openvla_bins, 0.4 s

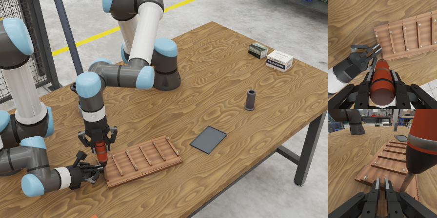R -251 231 1475, 66 -8 75, 70 43 -57, 10. L -223 135 1364, 4 78 63, 98 -14 12, 38. Camera 1140, -2 -78 -63

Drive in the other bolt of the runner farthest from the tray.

128 128 128 128 128 128 32 129 111 119 128 127 129 0
